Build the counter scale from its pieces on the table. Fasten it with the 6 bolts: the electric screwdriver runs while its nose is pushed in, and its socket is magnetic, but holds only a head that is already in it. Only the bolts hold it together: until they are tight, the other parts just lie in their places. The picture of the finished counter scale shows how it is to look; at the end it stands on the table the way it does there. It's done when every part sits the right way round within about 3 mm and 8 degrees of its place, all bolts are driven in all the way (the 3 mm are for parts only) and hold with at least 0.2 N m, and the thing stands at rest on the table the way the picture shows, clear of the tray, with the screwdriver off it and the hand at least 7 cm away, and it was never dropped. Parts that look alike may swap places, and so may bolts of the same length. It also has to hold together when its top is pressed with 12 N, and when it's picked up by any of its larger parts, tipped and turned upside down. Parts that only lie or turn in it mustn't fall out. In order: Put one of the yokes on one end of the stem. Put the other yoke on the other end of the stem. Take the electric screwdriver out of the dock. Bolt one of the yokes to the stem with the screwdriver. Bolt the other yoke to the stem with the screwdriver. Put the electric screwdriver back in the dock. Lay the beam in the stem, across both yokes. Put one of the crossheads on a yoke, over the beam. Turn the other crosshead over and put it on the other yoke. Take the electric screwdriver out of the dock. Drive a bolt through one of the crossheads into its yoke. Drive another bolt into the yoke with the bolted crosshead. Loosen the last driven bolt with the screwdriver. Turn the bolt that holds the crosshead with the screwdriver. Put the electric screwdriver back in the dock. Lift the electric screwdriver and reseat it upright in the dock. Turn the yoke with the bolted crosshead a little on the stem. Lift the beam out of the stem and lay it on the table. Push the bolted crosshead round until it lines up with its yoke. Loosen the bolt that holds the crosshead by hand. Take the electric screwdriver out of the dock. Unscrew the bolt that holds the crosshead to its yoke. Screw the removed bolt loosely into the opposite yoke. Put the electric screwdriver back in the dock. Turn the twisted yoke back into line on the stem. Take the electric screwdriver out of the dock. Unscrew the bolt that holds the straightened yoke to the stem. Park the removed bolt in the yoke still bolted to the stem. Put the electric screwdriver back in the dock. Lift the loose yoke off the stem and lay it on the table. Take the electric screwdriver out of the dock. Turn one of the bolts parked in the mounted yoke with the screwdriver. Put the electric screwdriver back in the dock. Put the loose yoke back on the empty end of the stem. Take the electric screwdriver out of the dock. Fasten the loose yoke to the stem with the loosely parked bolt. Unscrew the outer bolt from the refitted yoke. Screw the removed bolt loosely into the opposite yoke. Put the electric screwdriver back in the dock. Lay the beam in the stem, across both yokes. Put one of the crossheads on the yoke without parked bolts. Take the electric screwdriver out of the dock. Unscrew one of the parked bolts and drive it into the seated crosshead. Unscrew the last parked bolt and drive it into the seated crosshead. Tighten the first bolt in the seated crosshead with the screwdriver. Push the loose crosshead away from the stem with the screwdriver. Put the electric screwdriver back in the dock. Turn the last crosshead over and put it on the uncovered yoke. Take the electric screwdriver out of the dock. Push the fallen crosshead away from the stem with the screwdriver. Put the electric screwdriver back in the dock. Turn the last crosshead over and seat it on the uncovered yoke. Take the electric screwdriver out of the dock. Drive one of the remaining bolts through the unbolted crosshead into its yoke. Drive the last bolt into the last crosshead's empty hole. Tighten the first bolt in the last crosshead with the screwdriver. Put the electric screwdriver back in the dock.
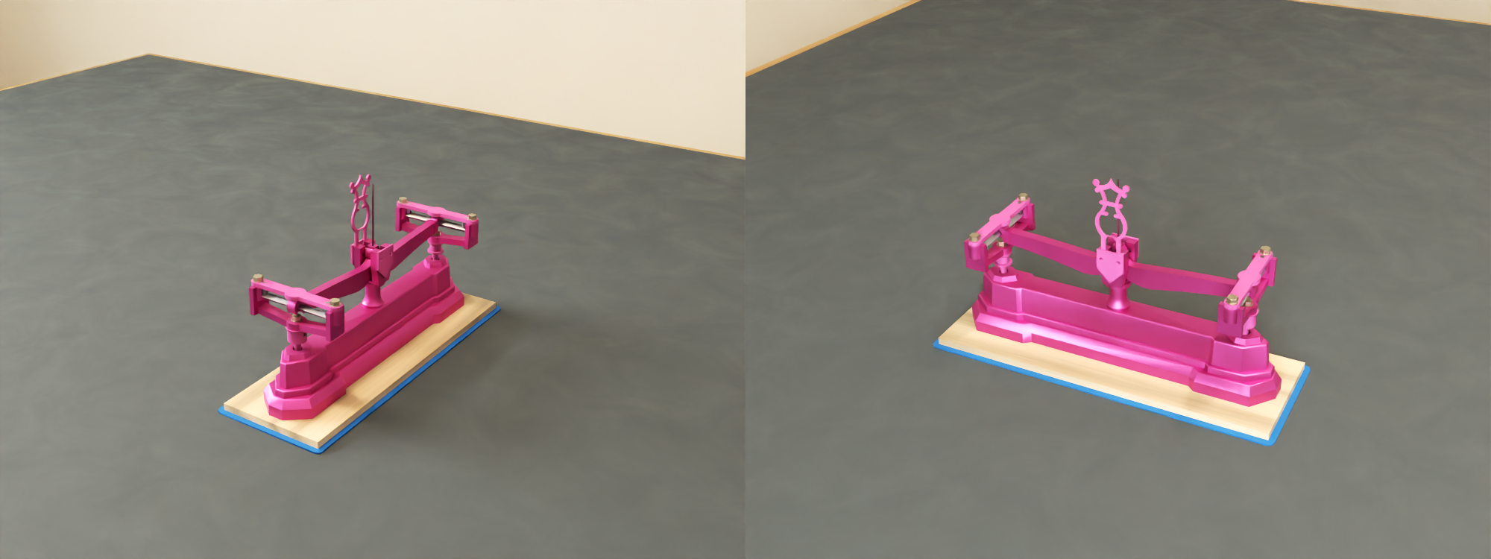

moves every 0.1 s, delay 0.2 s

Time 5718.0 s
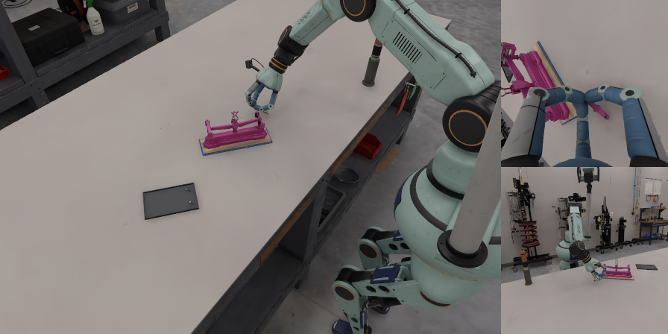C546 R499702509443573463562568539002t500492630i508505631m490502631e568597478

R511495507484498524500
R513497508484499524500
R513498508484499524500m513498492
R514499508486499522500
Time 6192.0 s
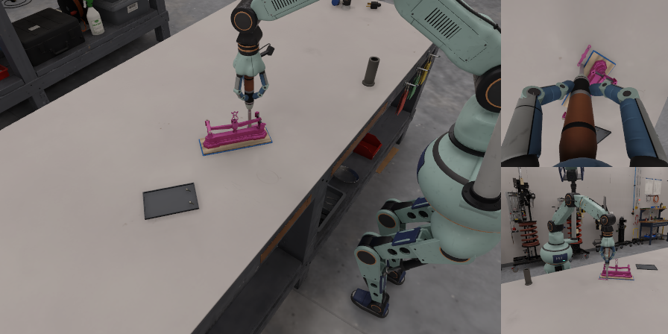C546 R496678492501600499527498404022t500474646i514507642m486507642e571579468

hold
hold
Ri483481485
hold
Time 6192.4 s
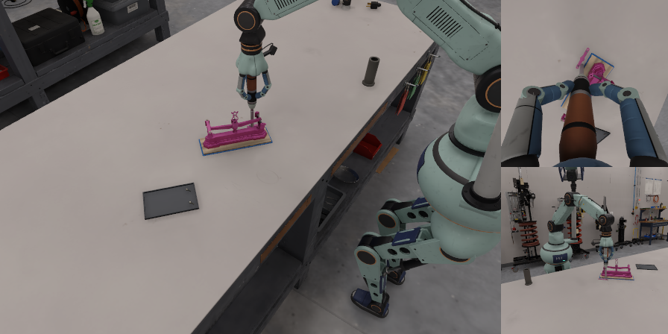C546 R498678492501600499527498404022t500474646i514507642m486507642e572578468

Rt500530483
hold
hold
hold
hold
hold
Rm518479483
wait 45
R502499500
R503499501
R504499501
R504500501
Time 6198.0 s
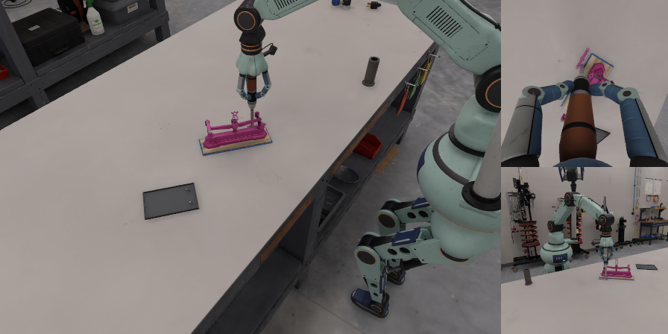C546 R498678492502600499527498404022t500474646i514507642m486507642e572578468

R504500502
R504499503m519480483
R503500504
R502500505
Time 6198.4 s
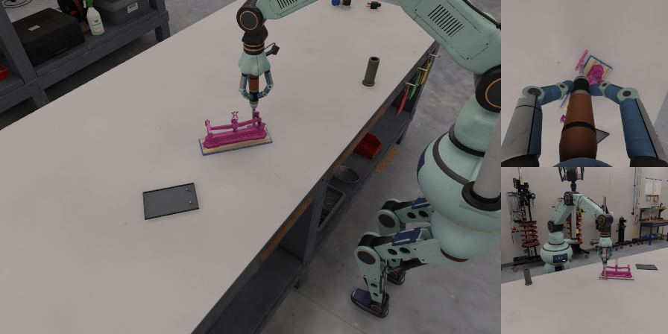C546 R500678493501600499527499404022t500474646i514507642m486507642e573576469

R502500505
R502500505
R501500505
R501500505
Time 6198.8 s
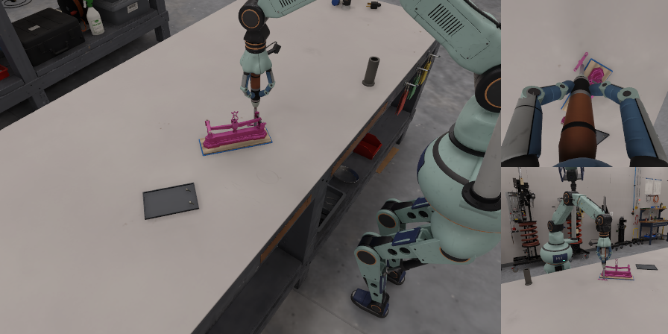C546 R501678495501600499527498404022t500474646i514507642m486507642e574576470

R502499505
R502500506
R501500506
R501500505t500531482
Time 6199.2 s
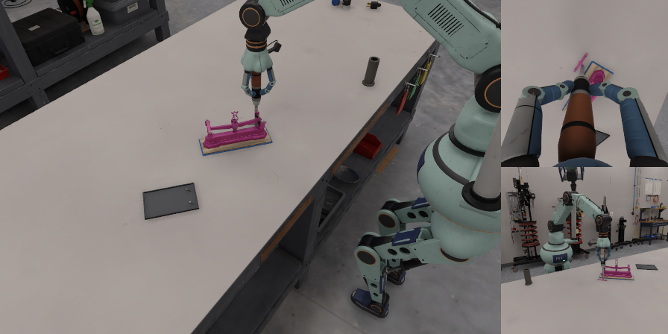C546 R502678497501600499527498404022t500474646i514507642m486507642e574576471

R501500505t500530483
R501500505
R501499504t500531483
R501499503
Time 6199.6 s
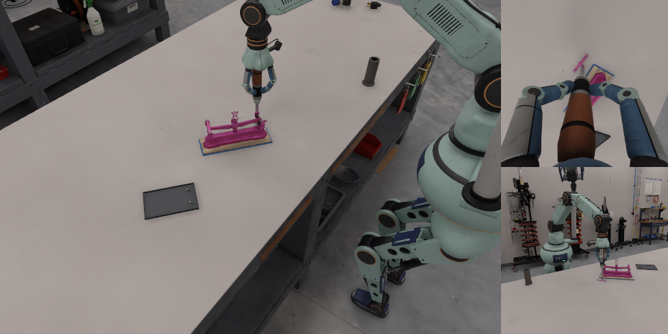C546 R502678499501600498527498404022t500474646i514507642m486507642e574577472

Rt500530483
hold
hold
hold
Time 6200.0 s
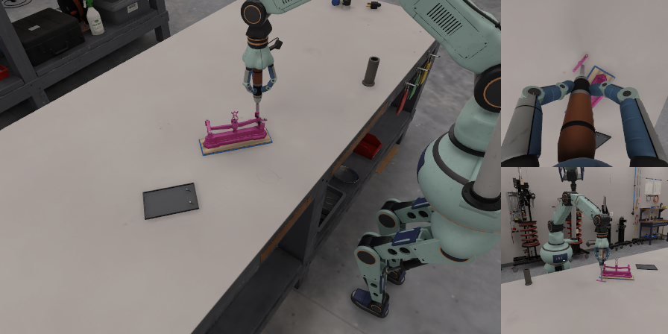C546 R503678500501600499527498404022t500474646i514507642m486507642e574577472

hold
hold
hold
Ri484480485
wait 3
